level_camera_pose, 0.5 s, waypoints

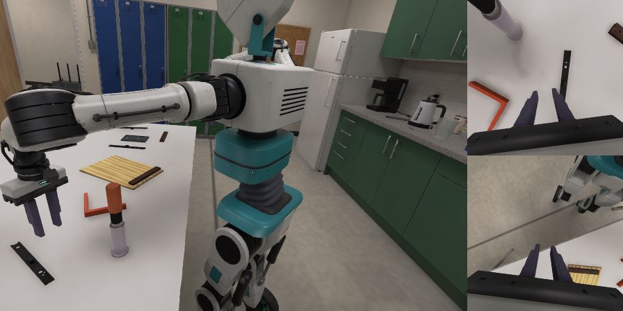R -61 326 1138, -1 100 0, -42 0 -91, 27. L -471 506 542, 0 100 1, -35 1 -94, 37. Base. Camera 578, 4 40 92, 99 -11 0
R485581535499600500458500409027 L382627386500600501465501406037 B500500500

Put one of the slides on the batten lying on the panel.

R484581535 L378632371499600501447500416031
